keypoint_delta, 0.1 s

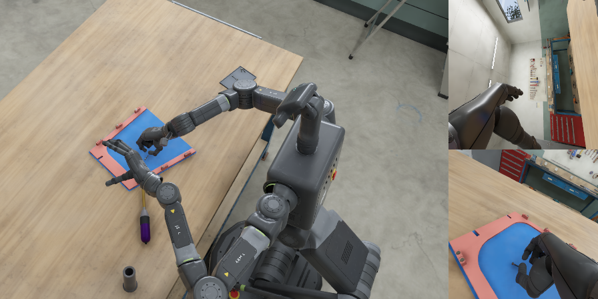R -102 1605 1131, -13 97 -21, -90 -3 44, 0, tips 18 36 106, 18 58 108, 6 44 74, -10 40 66, -21 39 59. L -193 1305 870, -94 33 9, 8 48 -87, 96, tips 15 12 123, 21 -106 124, 4 -107 125, -13 -107 121, -27 -101 104. Base. Camera 1631, 10 80 59, 99 -12 0

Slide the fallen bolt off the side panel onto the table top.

R497504496502501501502501500t500500500i500500500m500500500r500500500l500500500 L500500500t500499500i500500500m501500500r500500500l499497499 B500500500
